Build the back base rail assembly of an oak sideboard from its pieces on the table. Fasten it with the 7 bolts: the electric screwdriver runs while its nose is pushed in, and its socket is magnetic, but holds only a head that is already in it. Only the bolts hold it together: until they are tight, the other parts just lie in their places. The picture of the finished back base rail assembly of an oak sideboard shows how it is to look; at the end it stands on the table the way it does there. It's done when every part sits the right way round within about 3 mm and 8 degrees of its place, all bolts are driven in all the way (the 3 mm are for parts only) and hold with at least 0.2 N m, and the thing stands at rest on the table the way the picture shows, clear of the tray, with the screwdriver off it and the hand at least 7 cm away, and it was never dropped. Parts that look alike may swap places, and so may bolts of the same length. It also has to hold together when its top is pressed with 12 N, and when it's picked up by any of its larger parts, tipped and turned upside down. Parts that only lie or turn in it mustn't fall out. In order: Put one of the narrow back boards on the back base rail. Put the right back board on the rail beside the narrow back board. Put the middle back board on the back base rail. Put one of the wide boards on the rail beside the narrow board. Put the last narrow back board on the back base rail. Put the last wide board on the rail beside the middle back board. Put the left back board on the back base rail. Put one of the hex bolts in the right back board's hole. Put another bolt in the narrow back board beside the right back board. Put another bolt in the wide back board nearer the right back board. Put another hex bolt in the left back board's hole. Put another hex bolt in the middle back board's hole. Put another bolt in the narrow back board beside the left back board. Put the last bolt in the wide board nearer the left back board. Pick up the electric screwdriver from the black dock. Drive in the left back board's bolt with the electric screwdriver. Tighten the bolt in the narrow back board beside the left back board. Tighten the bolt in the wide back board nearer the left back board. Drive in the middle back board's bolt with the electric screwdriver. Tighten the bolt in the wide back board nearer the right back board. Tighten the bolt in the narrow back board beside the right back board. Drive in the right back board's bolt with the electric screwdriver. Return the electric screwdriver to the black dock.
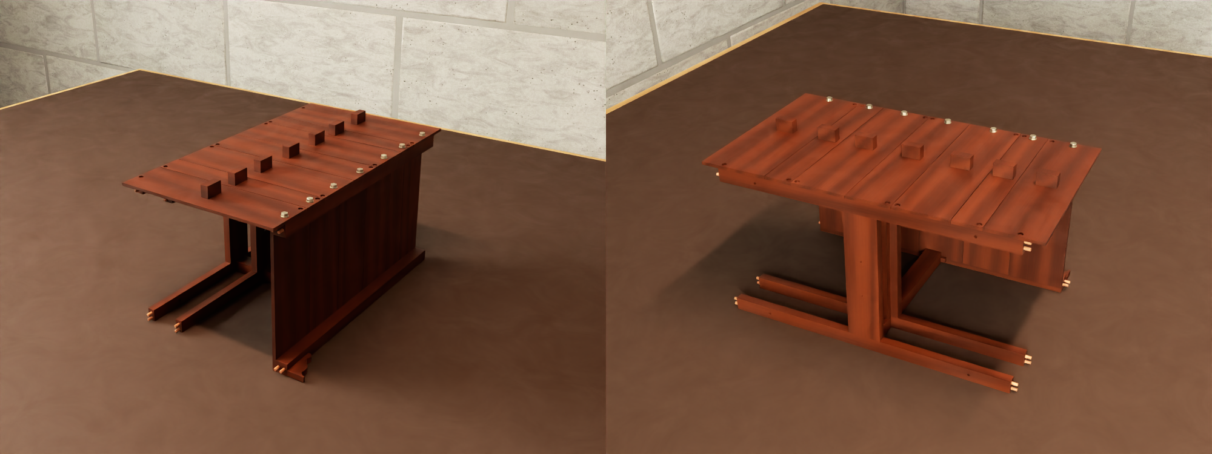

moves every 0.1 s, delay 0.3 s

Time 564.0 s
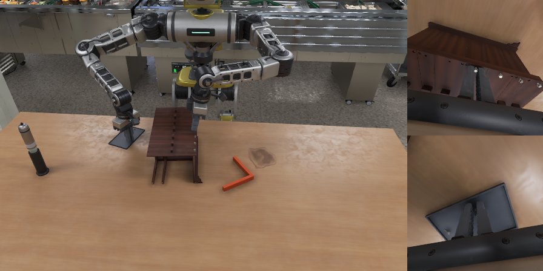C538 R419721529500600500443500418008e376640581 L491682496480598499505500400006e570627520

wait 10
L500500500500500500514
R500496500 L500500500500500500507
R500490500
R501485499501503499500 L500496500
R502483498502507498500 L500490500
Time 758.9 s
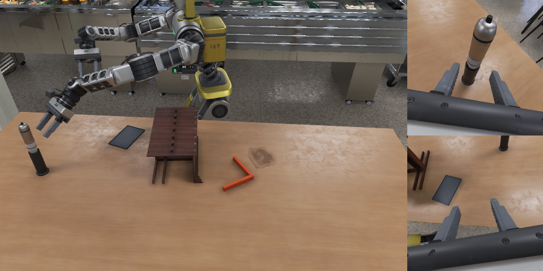C538 R371670579510567426401500486054e402655678 L349680490441557443431500572054e448625508

done
